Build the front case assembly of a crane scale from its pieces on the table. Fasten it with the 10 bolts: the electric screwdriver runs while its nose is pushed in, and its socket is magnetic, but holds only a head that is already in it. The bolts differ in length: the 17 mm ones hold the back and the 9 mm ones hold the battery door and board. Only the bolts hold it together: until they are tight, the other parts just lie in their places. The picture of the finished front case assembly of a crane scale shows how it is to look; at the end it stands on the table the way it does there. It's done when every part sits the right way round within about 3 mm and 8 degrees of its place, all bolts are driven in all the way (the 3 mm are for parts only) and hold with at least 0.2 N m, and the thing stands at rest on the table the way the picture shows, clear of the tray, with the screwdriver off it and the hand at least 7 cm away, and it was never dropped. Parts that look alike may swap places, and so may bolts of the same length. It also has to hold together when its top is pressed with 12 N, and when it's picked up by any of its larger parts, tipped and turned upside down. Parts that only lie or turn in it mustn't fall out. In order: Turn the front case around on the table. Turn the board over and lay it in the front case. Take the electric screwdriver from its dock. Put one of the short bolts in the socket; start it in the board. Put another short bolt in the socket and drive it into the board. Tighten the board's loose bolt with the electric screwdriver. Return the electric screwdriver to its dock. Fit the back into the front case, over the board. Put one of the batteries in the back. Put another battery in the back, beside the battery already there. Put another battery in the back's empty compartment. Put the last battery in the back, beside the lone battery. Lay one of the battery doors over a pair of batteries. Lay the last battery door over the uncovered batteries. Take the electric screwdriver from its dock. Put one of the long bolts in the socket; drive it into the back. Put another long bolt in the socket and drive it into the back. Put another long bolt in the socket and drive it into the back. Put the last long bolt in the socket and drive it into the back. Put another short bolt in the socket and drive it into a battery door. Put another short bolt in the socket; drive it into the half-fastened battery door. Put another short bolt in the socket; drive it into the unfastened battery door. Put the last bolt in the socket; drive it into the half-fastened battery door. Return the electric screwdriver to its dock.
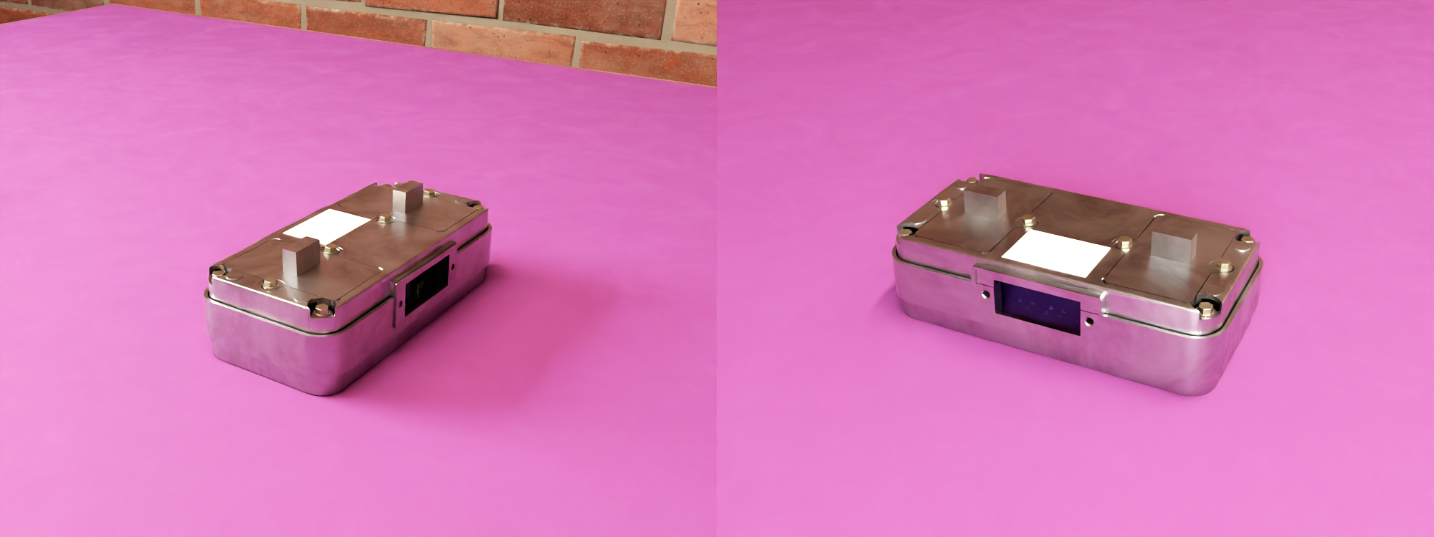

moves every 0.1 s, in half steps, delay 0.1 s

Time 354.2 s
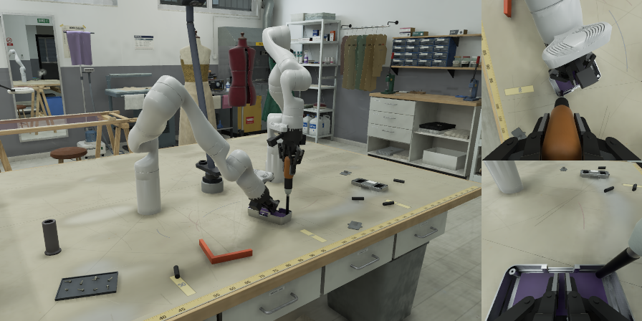C516 R526645589541571557581501441008e443532519 L540604584495600497454500589036e533487654

hold
hold
L500508500
L500498500
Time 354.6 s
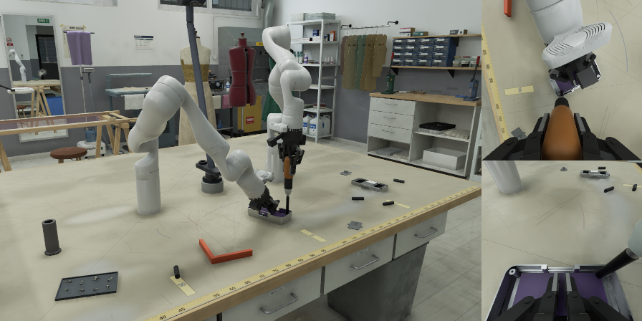C516 R526645589541571557581501441008e443532519 L540604584495600497454500589036e532487654

L500494500
hold
hold
L500500500
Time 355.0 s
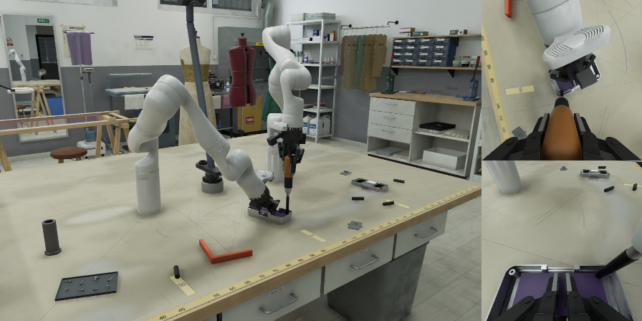C516 R526645589541571557581501441008e443531520 L540603584495600497454500589036e532486654

hold
Re487538473 Le510498503
hold
hold
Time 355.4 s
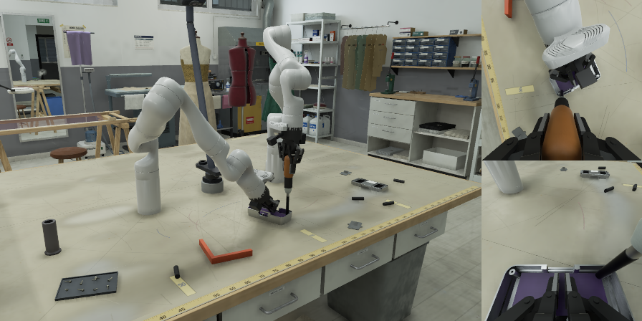C516 R526645589541571557581501441008e441534517 L540603584495600497454501589036e534486655

hold
hold
hold
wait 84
L500496500
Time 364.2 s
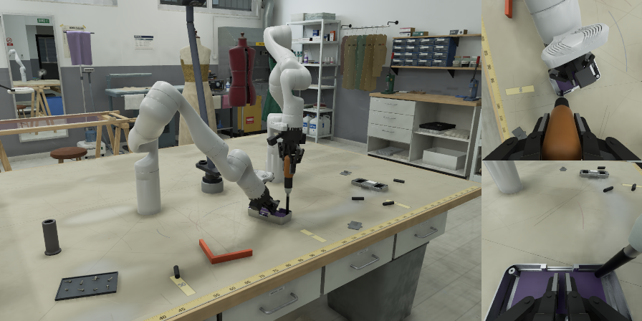C516 R526645589541571557580501441008e441535516 L540603584495600497454501589036e534486655

L500486500
L500472500
L501456498
L500446500
